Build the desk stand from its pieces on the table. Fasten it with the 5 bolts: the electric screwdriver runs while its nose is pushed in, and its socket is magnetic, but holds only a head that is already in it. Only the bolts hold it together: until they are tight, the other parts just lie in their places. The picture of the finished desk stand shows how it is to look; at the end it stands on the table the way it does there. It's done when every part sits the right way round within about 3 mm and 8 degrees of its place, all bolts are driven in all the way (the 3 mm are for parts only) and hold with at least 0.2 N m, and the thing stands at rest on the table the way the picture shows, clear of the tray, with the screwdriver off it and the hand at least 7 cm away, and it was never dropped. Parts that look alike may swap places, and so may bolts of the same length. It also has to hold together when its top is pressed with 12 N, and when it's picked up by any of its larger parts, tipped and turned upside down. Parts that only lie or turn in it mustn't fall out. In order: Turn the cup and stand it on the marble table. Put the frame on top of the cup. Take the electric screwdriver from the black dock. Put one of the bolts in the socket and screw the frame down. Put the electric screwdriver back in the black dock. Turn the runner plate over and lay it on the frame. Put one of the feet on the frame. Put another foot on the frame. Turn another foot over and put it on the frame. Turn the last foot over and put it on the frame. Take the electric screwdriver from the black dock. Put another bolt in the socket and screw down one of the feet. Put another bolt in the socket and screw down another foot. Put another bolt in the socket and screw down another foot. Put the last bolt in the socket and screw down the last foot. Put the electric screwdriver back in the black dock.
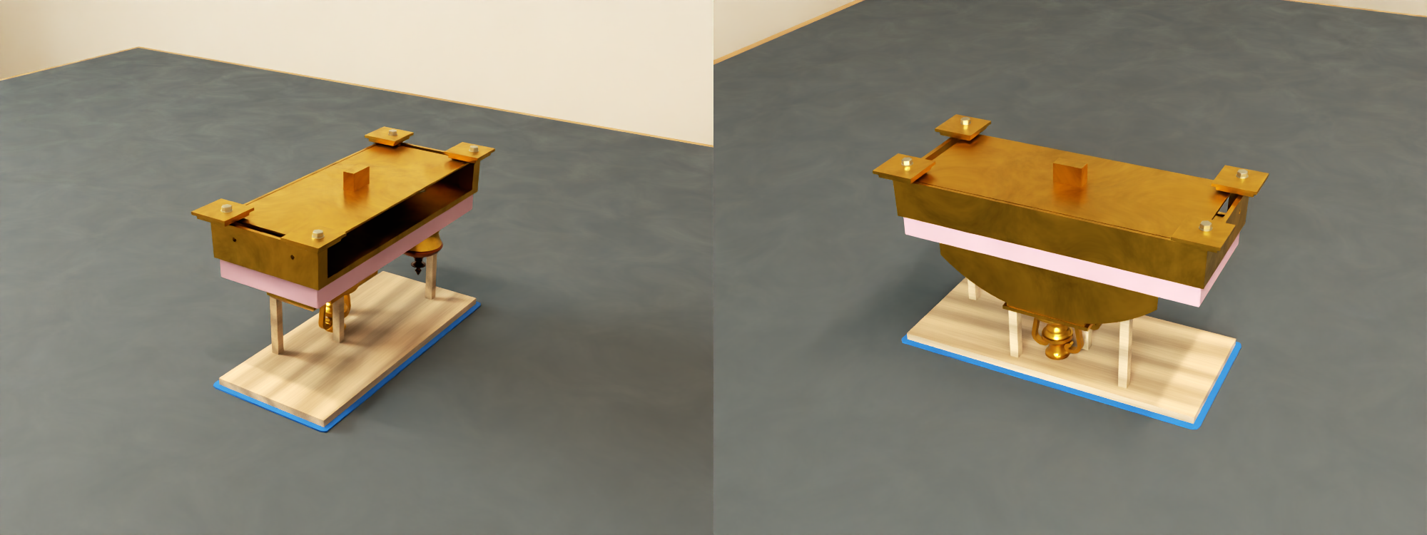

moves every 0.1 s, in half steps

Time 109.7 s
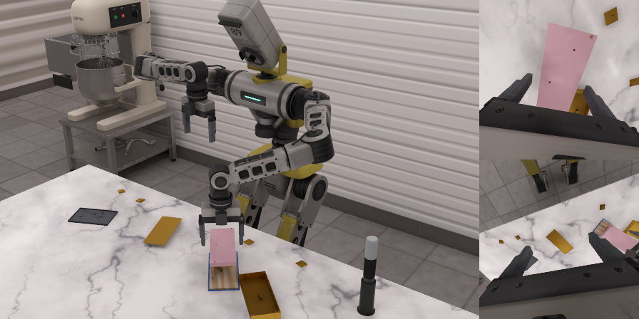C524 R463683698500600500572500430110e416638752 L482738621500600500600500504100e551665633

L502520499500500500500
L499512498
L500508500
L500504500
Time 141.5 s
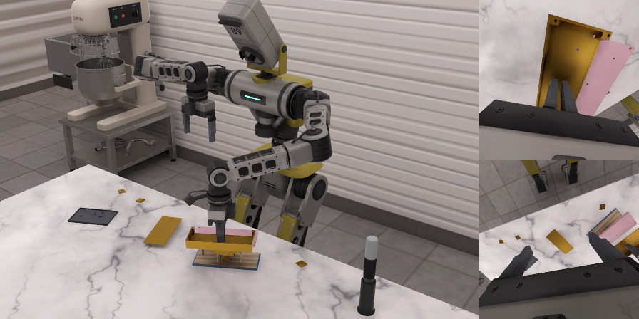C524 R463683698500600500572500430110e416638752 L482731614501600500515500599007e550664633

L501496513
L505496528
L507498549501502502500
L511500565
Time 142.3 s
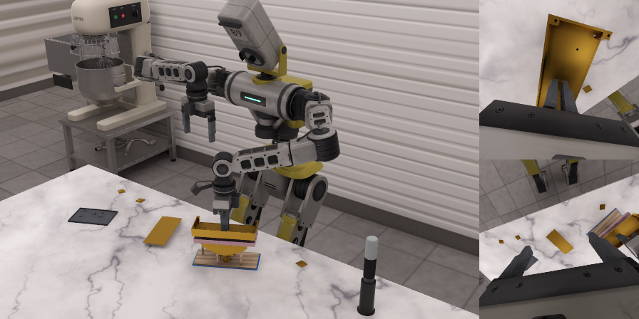C524 R463683698500600500572500430110e416639752 L484733632500600500515500599007e555664632

L501512508
L499508503
L498504501
hold
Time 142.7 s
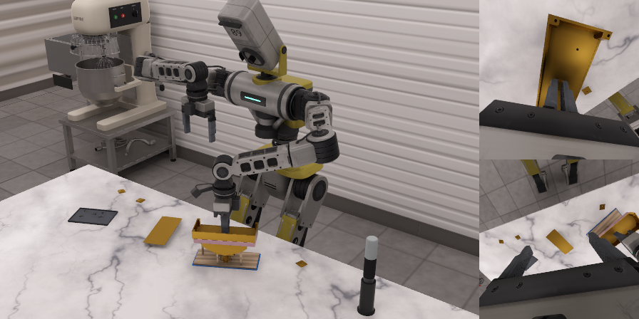C524 R463683698500600500572500430110e416639752 L484736633500600500515500599007e555665632

L501498502
L501498502
L500498500
hold
L499498498
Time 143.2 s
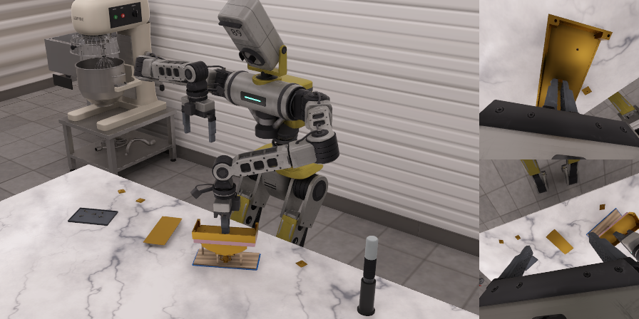C524 R463683698500600500572500430110e416639752 L484736633500600500515500599007e555665632

L502498499
hold
L499496503
L499496503
L498498501
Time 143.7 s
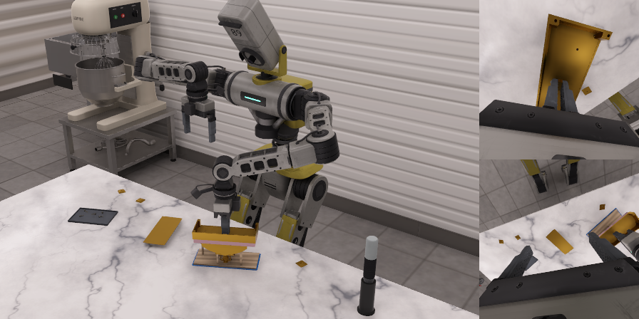C524 R463683698500600500572500430110e416639752 L485736633500600500515500599007e555665632

hold
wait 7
L500502500500500500523
hold
hold
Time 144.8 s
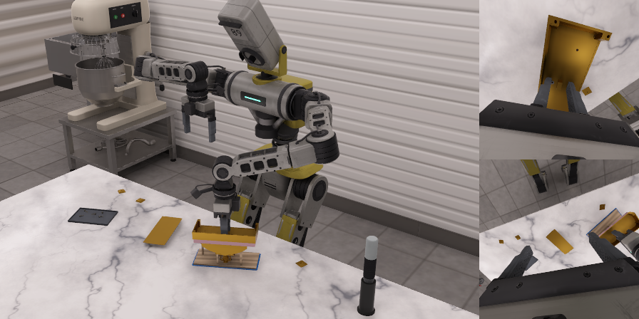C524 R463683698500600500572500430110e416639752 L484736633500600500515500599030e555665633

hold
L500496500
L500484500
L500466500
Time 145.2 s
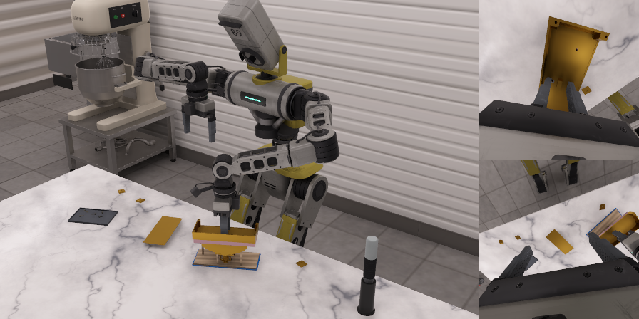C524 R463683698500600500572500430110e416639752 L484734633500600500515500599030e555665632

L498448501
L498444501
L497454499
L499470498
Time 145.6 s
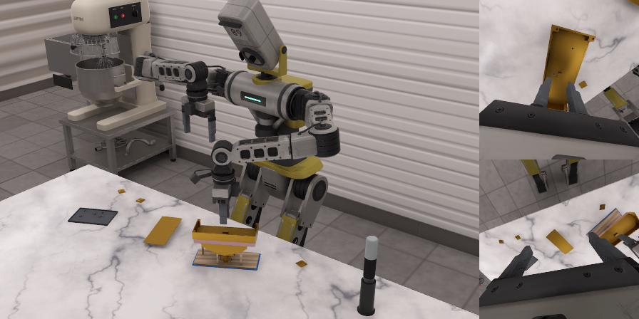C524 R463683698500600500572500430110e416639752 L484723633500600500515500599030e556660632

L502482499
L502490499
L502494499
hold
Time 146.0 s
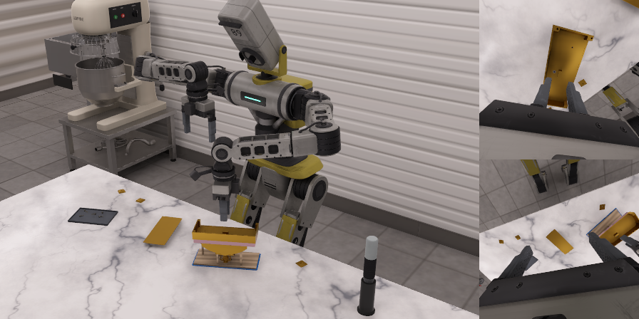C524 R463683698500600500572500430110e416639752 L484721633500600500515500599030e556659632

hold
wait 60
L500500500500500500527
L509498494500498500500
L523494487500494500500
